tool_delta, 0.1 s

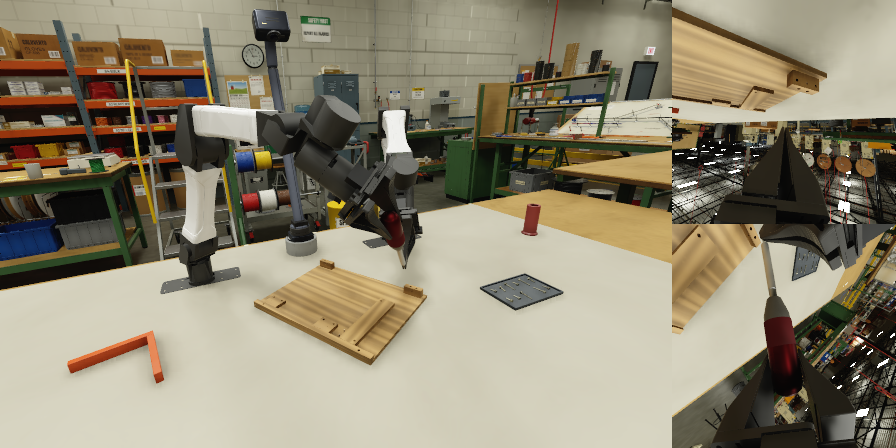R 89 187 509, 78 60 -17, 58 -62 52, 35. L 138 317 620, -15 60 -79, 96 -12 -27, 1. Camera 1161, -2 33 94, 100 5 0

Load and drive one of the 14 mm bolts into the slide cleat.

R500499500500500500490 L499500500501504500499
